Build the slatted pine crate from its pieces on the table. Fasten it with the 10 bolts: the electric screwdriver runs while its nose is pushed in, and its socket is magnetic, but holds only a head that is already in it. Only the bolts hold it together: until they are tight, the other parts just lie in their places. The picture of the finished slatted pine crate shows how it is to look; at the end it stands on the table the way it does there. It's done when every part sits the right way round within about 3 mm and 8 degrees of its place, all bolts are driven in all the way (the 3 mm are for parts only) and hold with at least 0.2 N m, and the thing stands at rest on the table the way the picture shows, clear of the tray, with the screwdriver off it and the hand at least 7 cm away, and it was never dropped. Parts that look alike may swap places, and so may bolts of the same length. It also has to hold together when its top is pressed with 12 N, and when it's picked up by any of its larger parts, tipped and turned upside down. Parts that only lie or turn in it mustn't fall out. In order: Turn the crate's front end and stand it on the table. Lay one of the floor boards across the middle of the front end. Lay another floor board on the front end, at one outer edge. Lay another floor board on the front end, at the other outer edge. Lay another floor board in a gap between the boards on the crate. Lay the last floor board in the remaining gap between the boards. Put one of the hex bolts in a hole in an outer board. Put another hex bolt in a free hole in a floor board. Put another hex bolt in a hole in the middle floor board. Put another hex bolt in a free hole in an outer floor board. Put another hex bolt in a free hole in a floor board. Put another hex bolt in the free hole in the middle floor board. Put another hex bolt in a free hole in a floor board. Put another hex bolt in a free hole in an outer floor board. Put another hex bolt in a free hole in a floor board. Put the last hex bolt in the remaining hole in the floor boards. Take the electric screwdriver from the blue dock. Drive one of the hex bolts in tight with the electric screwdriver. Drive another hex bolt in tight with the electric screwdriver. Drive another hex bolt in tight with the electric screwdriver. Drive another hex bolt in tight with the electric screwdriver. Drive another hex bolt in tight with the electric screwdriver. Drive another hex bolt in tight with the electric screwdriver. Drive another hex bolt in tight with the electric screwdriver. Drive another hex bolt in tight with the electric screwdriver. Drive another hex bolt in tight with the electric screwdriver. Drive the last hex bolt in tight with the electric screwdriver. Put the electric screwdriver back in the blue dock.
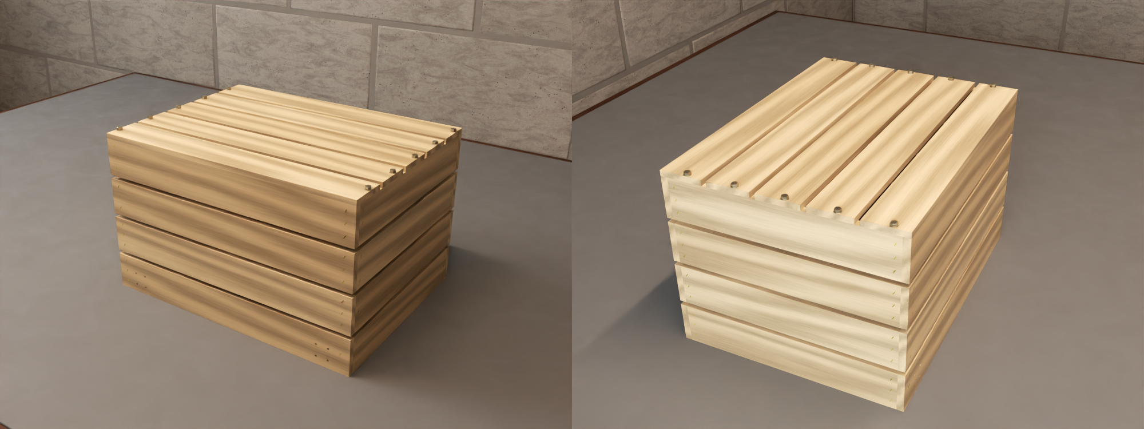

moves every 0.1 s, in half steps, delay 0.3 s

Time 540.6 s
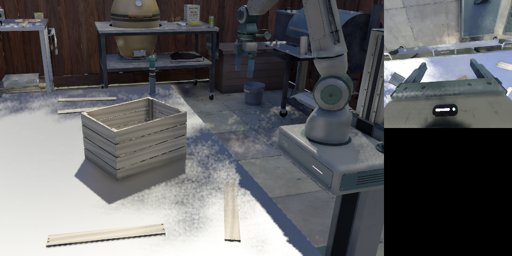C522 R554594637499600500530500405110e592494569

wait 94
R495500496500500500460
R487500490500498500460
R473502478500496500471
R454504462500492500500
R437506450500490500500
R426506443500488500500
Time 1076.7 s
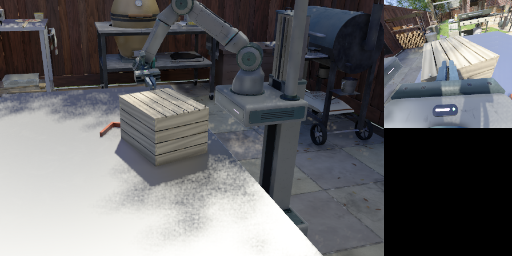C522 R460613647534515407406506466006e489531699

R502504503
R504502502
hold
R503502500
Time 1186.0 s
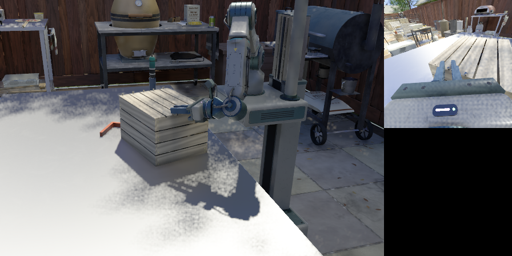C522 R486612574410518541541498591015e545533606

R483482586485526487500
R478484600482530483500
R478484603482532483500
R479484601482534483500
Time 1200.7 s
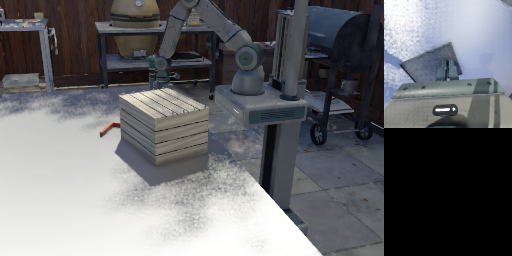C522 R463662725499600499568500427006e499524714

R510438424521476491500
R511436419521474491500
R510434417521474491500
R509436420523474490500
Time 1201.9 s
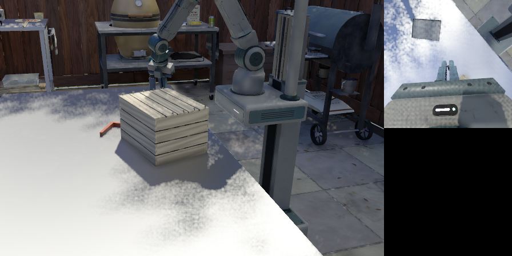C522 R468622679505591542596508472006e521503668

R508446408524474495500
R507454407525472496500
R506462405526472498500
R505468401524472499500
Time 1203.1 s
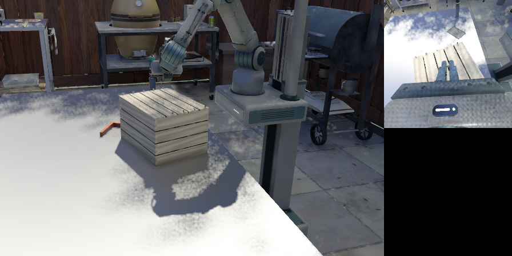C522 R470598618471557576594501535006e527513635

R501512396521472511500
R500514394521472511500
R502514393518472511500
R502514393518472511500
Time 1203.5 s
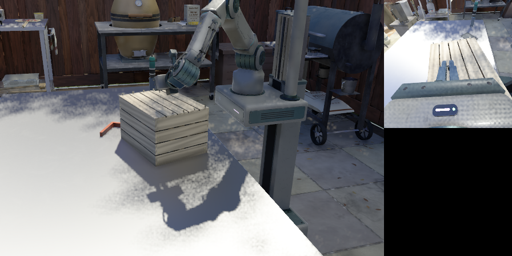C522 R471600595451542576584500554006e529525619

R504516399518474511500
R503520415517478509500
R503522438513482507500
R499524466
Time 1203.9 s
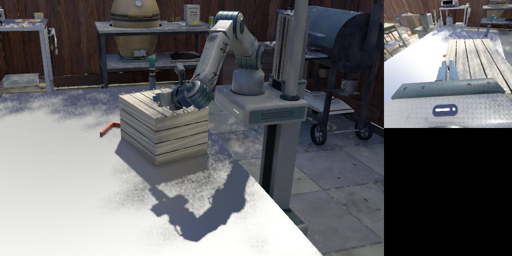C522 R470603572434527570572497569006e534542605

R497524487503496500500
R498518497
R500512500500498500500
R500508500
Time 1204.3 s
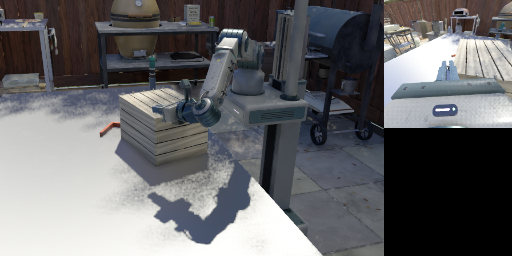C522 R471608560426519565565494576006e538556597

R498504501
R498502501
hold
hold
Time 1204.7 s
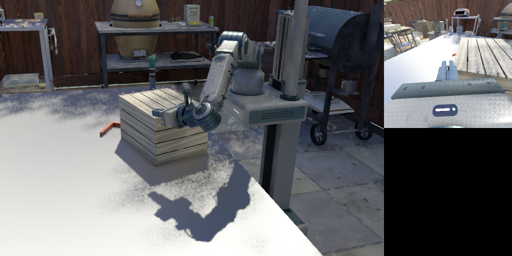C522 R471611560425519564564494576006e538559596

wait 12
R502500503
R504500509
R509498518
R512498529
R513500533
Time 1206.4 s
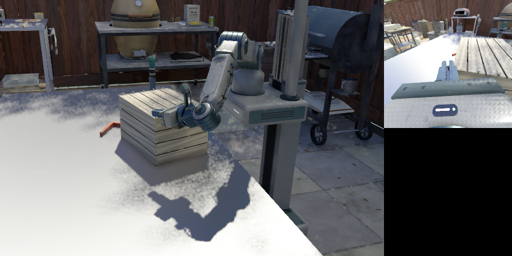C522 R471611560426519564564494576006e538558596

R512500529
R510500520
R506502511
R504504505
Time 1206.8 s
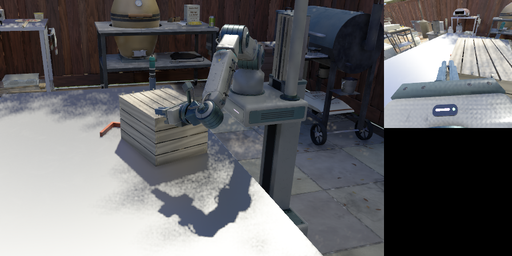C522 R473611566425519564564494577006e538552598

R501506502
hold
hold
hold
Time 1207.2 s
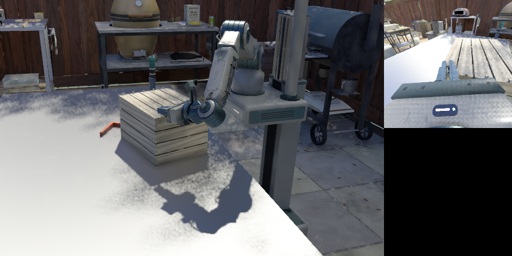C522 R475611568426519564564494576006e539549599

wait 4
R501502502
R500504503
R500506503
R500508500
R500508500
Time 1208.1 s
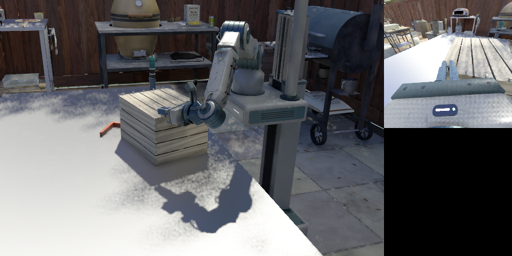C522 R475612568426519564564494576006e539550599

R500508500500500500500
hold
hold
hold
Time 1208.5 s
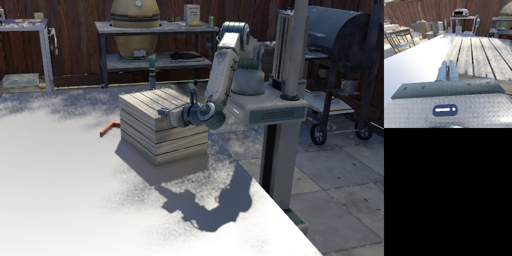C522 R475613569426518564565494576006e539551599

R500506500
R500504500
hold
hold
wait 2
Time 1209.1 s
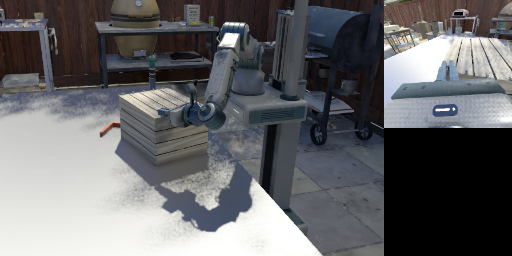C522 R475613569426518564565494576006e539551599

Re515502496
hold
hold
hold
hold
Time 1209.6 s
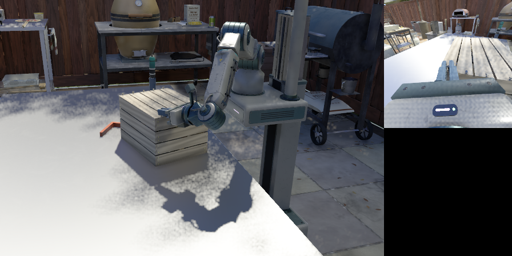C522 R475613569426518564565494576006e540551598

hold
R499504498
hold
R498502501
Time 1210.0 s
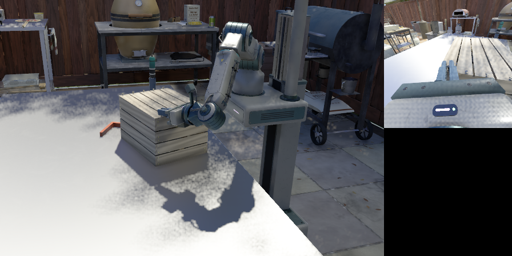C522 R475613569426518564565494576006e541551598

R500502503
R501504502
hold
R503502500
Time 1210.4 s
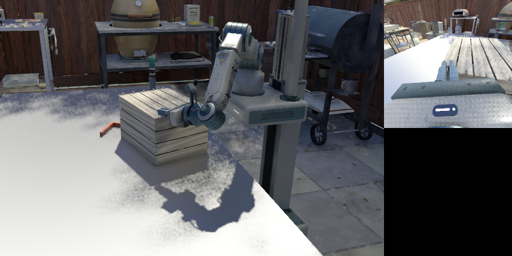C522 R475613569426518564565494576006e541551598

hold
R503502498
R502502496
R499504496
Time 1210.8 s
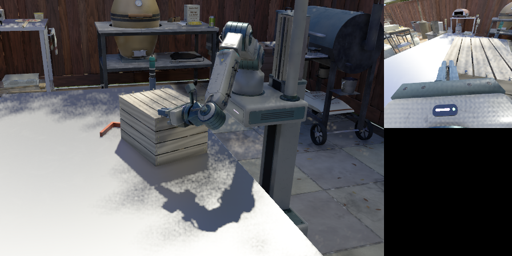C522 R475613569426518564564494576006e541551598

R496502498
hold
R494504499
R494502502
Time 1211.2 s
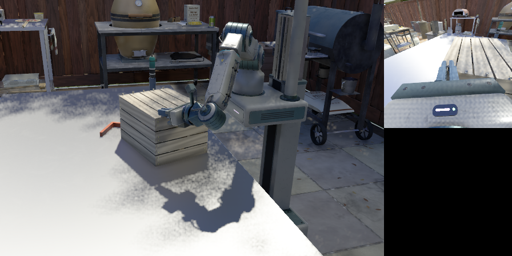C522 R475613568426518565565494576006e541551598

R494502505
R500500503
R501500502
R500502500
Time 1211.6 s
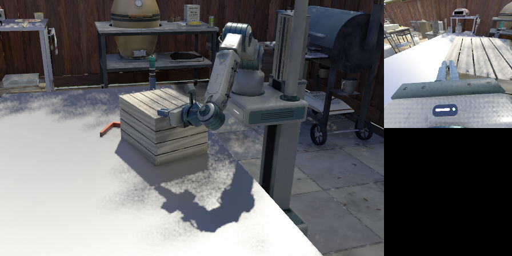C522 R474613568426518564564494576006e541551598

R500502500
R500502500
R500502500
R500504500
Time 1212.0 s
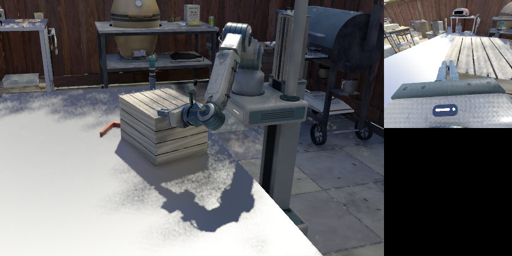C522 R474613568426518564564494576006e541551598

R500504500499500498500
hold
R500502503499500498500
R501504502
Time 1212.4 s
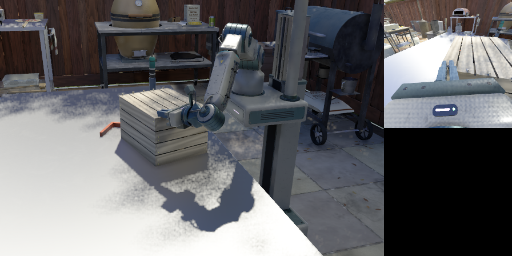C522 R474614568426518564564494576006e541552598

R500504500499500498500
R500504500
R500506500
R500506500499500498500
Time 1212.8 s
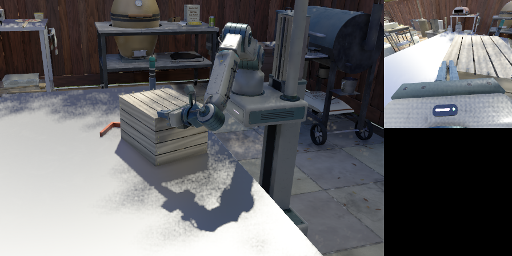C522 R475615568426520564564494576006e540552598

hold
R500504500
hold
hold
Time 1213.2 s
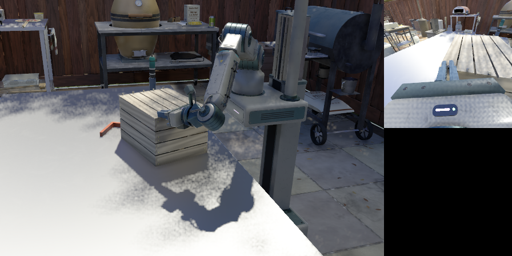C522 R475615568426520564564494576006e540552598

R500500500500500500500
hold
hold
hold
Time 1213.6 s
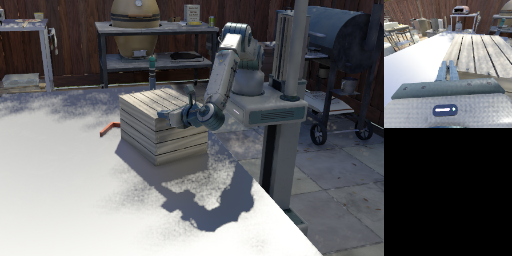C522 R474615568426520564564494576006e540551598

hold
hold
hold
hold
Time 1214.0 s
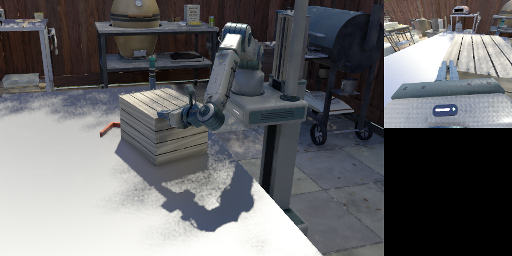C522 R474615568426520564564494576006e540552598

hold
hold
hold
hold
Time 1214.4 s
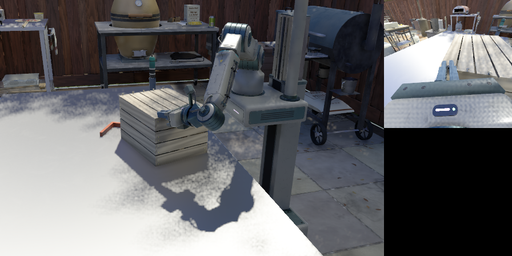C522 R474615568426520564564494576006e540552598

hold
hold
hold
hold
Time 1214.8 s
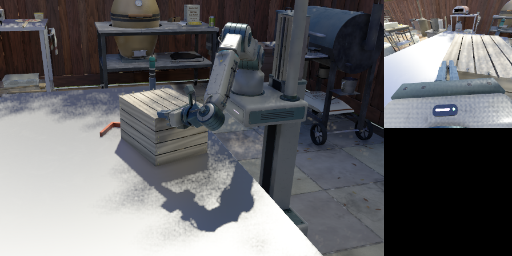C522 R474615568426520564564494576006e540552598

hold
hold
hold
hold
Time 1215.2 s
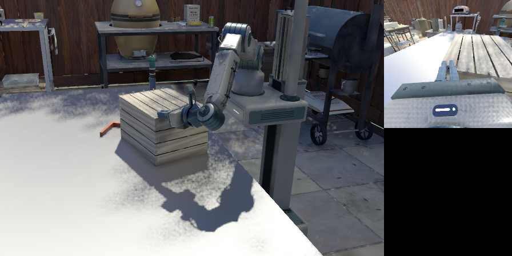C522 R474615568426520564564494576006e540552598

hold
hold
hold
hold
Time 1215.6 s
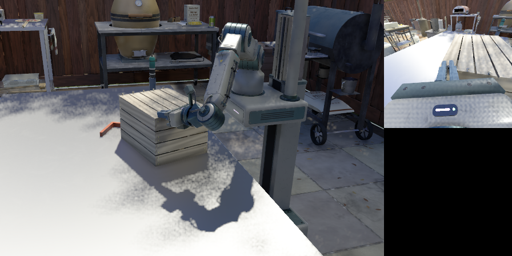C522 R474615568426520564564494576006e540552598

hold
hold
hold
hold
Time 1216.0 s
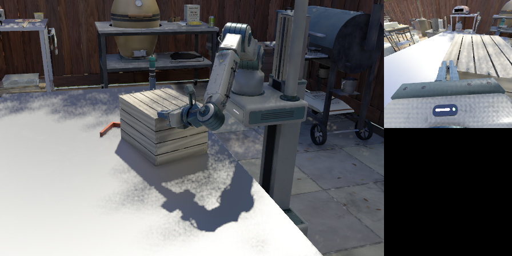C522 R474615568426520564564494576006e540552598

hold
hold
hold
hold
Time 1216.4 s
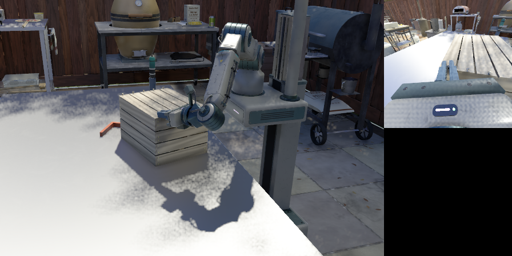C522 R474615568426520564564494576006e540552598

hold
hold
hold
hold
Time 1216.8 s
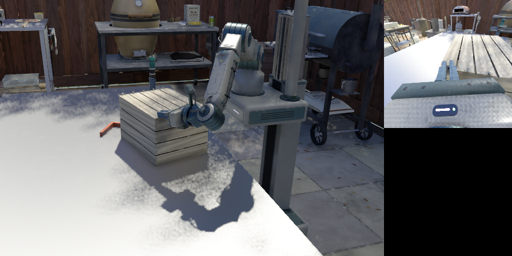C522 R474615568426520564564494576006e540552598

hold
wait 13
R500500500500500500514
R500500500500500500509
hold
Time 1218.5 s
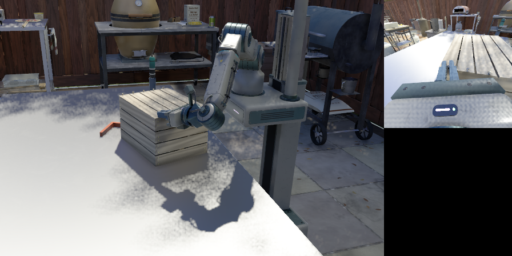C522 R474615568426520564564494576006e540552598

hold
R500496500
R505488496
R512480493
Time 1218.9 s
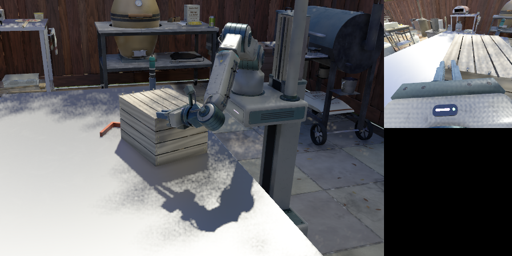C522 R474615568426520564564494576015e540552598

R522468489
R523464490497504500540
R515472513492510499540
R506486544486518498537
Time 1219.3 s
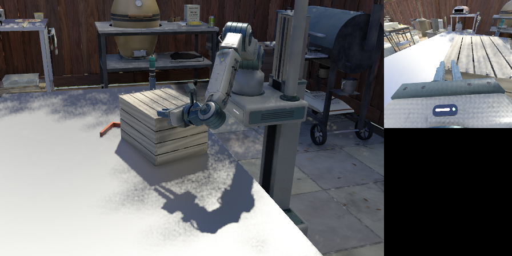C522 R476613567426520564564494576015e541551598

R497496575480528497500
R494502595475534497500
R492502604470538497500
R492500609469540496500
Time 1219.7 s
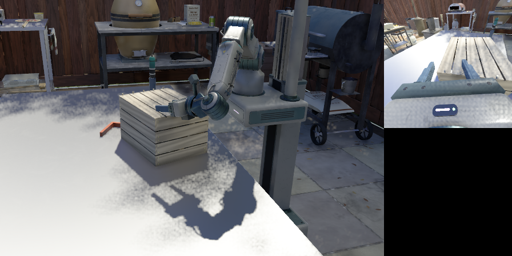C522 R479607570431525568570498572070e542545601

R490500608469542496500
R490502608469542496500
R491502607469540496500
R493500606469540496500
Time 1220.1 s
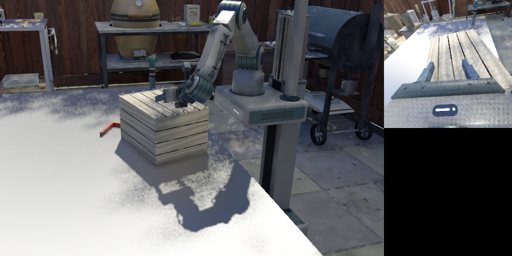C522 R478607592451540577586509550070e535532611

R492500604469540496500
R490502603471540495500
R489502601469540496500
R488502603470540497500
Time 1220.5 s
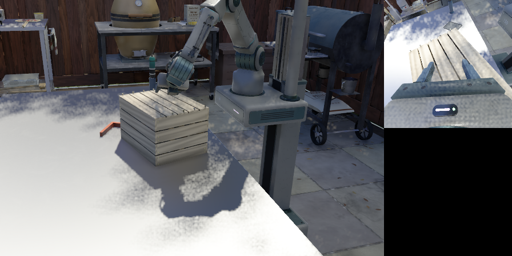C522 R477607614476559577597516519070e530518626

R488500600470540497500
R490498598472538499500
R490498598472538503500
R489500601475538507500
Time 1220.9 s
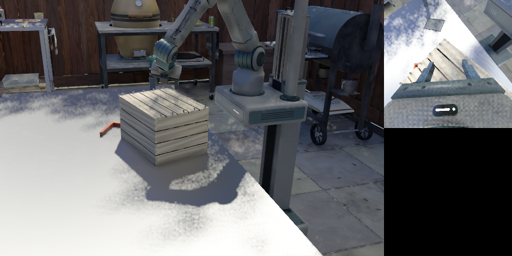C522 R475608636498576565598514486070e527508643

R488500600476538508500
R485498599477538510500
R482496599480538513500
R480496599483538518500
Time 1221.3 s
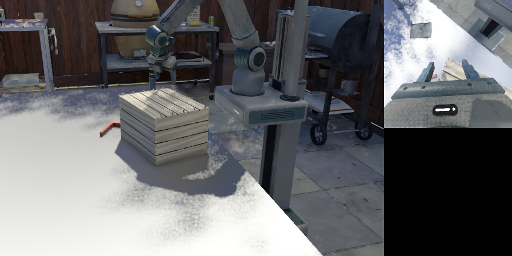C522 R473608658513587547589511456070e528502659

R481496600487538520500
R481494600489538521500
R479494604488540524500
R477492608491540527500
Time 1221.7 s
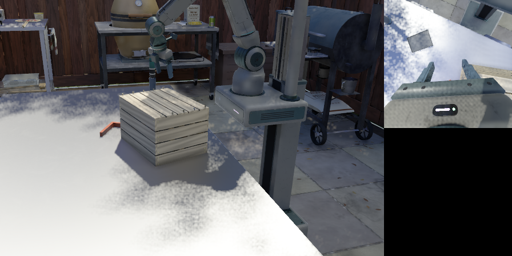C522 R469607679514595529571510431070e530498671

R477494608495538529500
R476494604497538530500
R478494603497540530500
R477494605496540531500
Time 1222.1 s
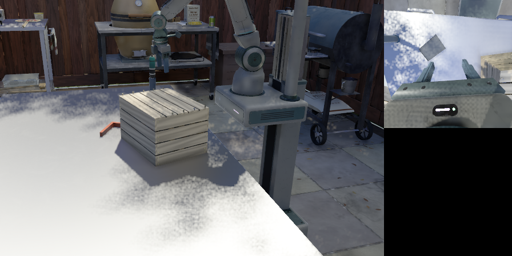C522 R465606702504598518545515412070e533496679

R477494605496540531500
R476494607497540530500
R476494607497540530500
R476494607497540532500
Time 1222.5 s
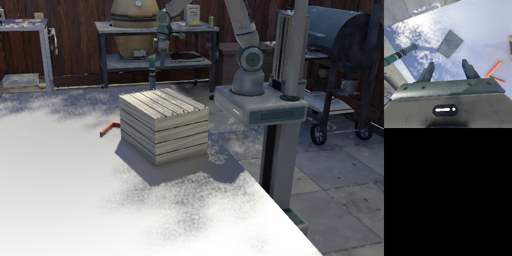C522 R460605725487598517513519403070e533496685

R478494607497542532500
R480494609497540530500
R479496611497540530500
R481496610497538530500
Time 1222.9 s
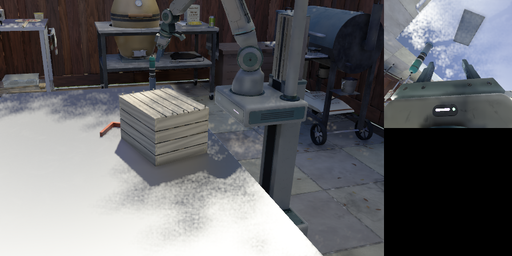C522 R456603748471593522479516403070e530498692

R482496595498532527500
R483500573499526521500
R485510547500516513500
R488516527499508506500
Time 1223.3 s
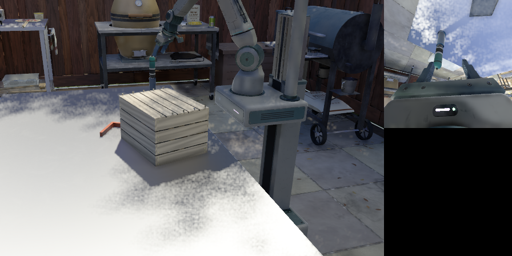C522 R452602773459586531449507414070e526501702

R491514512
R492510506
R496506501501500502500
R497504500
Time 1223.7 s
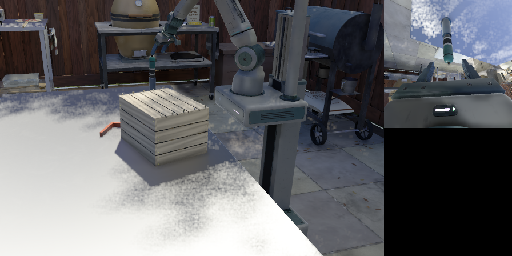C522 R450604785455582536437500422070e523504710

hold
hold
hold
hold
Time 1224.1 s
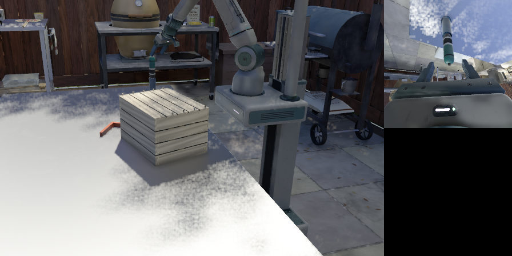C522 R448606785455582536437500422070e522505711

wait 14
R500500500500500500486
R497506502
R492514506
R483532511500504500500
R475554514500506500500
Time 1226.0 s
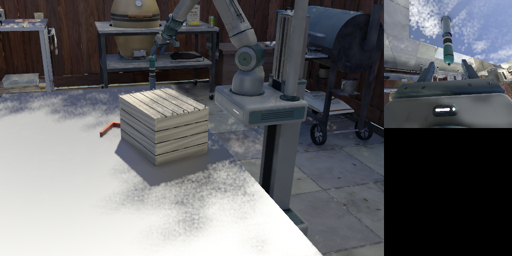C522 R448606785455582536437500422056e522505711

R471564515
R473562518500502500500
R478548517500502500500
R483532513
